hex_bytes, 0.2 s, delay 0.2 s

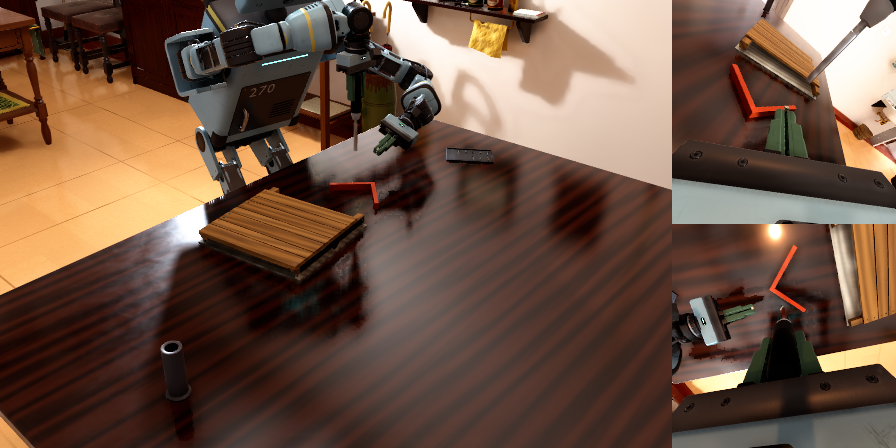R 53 635 1811, 0 100 0, -68 0 -74, 29. L 124 826 1868, -64 29 -71, -76 -38 53, 2. Base. Camera 920, 0 50 87, 100 0 0

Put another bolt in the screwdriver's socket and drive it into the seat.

8037FC7FF800800800FFF83384091D7DD89C9A6F96800800800
